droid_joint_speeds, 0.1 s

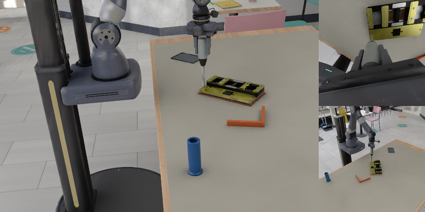R joints -6 28 102 -1 51 -53, 439 37 184, 0 -2 -100, 87 -50 1, 38. Torso joints 513. Base. Camera 231 -1600 763, 1 90 -44, 100 -5 -8

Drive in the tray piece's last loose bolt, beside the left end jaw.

[0.00, 0.01, 0.01, 0.00, -0.02, 0.00, 1.00, 0.000, 0.000, 0.000, 0.00]
